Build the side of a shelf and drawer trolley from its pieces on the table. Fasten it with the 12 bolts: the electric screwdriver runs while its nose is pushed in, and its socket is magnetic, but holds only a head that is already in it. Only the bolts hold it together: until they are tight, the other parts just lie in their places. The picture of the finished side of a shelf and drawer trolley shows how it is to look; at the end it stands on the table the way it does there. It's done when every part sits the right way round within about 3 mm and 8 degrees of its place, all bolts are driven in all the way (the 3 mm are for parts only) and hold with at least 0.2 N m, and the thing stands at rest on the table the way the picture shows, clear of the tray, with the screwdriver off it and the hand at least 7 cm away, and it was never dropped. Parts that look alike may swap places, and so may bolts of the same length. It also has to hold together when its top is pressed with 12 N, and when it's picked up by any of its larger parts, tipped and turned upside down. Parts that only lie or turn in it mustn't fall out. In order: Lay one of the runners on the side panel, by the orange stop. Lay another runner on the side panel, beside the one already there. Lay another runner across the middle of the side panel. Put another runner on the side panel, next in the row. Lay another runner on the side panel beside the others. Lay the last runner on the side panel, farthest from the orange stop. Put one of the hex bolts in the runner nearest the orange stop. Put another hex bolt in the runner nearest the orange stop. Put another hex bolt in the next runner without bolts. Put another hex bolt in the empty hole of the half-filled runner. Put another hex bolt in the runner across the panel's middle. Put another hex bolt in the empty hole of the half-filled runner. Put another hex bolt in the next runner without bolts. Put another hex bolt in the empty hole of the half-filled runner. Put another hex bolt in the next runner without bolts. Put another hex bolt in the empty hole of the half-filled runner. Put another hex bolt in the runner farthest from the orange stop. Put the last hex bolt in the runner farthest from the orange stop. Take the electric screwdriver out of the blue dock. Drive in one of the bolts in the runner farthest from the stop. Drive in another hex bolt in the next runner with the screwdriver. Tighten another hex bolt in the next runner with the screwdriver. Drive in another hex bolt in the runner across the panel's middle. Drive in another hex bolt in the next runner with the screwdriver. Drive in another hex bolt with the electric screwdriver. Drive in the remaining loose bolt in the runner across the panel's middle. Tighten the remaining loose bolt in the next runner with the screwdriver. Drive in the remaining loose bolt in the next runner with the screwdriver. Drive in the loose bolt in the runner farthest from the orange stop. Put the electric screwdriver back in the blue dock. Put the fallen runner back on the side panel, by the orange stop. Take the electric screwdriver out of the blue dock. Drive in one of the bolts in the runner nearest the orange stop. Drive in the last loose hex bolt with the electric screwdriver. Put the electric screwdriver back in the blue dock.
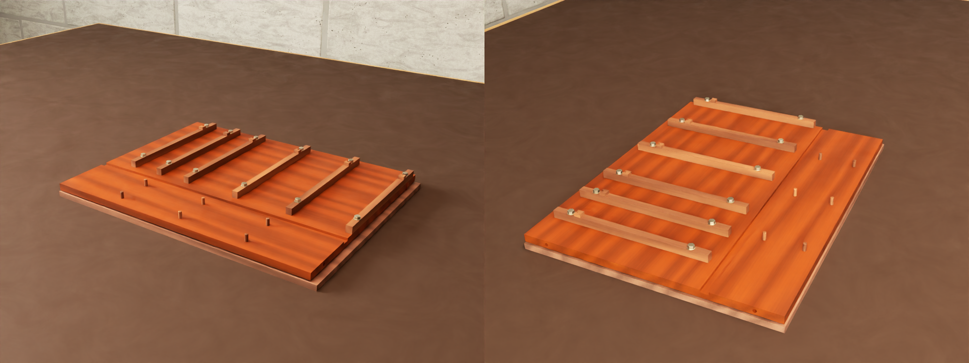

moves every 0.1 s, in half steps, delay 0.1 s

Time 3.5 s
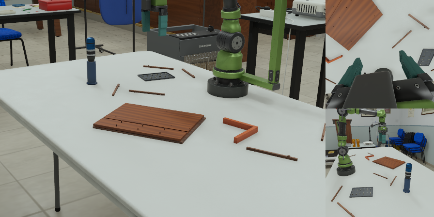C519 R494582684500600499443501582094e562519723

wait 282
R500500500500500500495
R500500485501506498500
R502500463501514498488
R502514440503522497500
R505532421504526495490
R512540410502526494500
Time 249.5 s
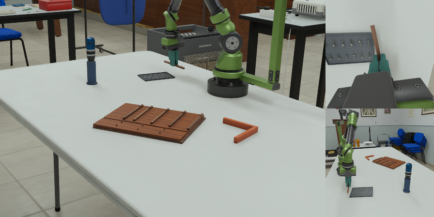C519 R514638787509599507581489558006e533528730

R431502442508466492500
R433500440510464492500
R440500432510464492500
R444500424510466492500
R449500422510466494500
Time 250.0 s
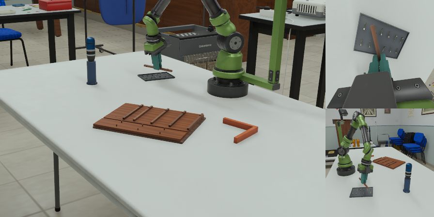C519 R495638768513597521553475581006e530531714

R450498418510466494500
R451498416512466495500
R455498413512466495500
R465498407511466497500
R473498403511464497500
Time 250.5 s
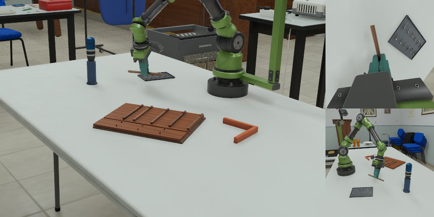C519 R482637745509593535523464590006e533534699

R478498399513464497500
R483498398513466499500e533516441
R488500401512466501500
R494500403512466501500
R499500404512466501500
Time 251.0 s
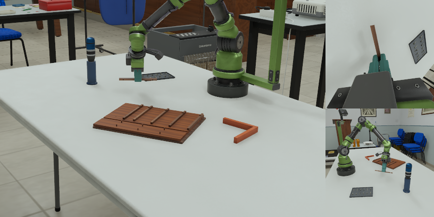C519 R477637720498589546496454588006e540538687

R504500404512466501500
R510498403512466503500
R516496403511466505500
R522498404511466505500
R528502404511466505500
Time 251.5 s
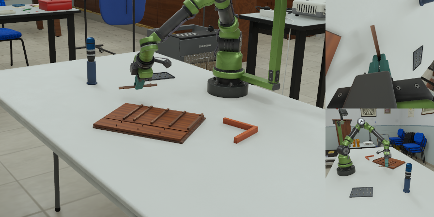C519 R479636694479582553470443577006e552541677

R534504406511466505500
R541504405511468507500
R548500407511468507500e550510485
R556498410509468507500e536498497
R559498413508468508500e526492505
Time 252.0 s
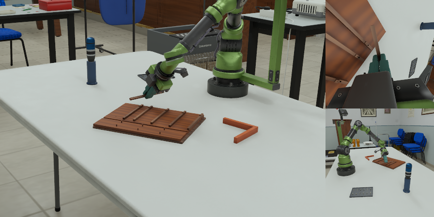C519 R491637665456574551451433555006e568544670

R563498416508468508500e520496503
R568500419508468508500e518498501
R570500420506468510500e515500500
R571500424506468510500e511504497
R573502431506468510500e510506494
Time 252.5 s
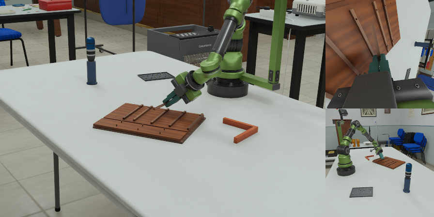C519 R509636643436566539443425534006e572544670

R578504434506468510500e511510491
R583506438503470511500e513514489
R586506445503470511500e514516487
R590504452503468511500e513514489
R594502460501468511500e515514490
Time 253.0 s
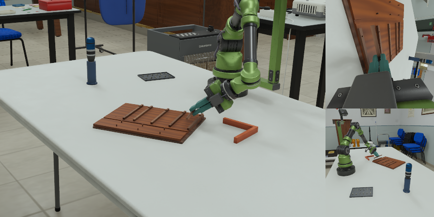C519 R529637627422558522444419516006e575547668

R599502465501470511500e518518488
R598502467501472511500e521524485
R590506473501474511500e519526484
R569510482500478508500e516524486
R546510490499486504500
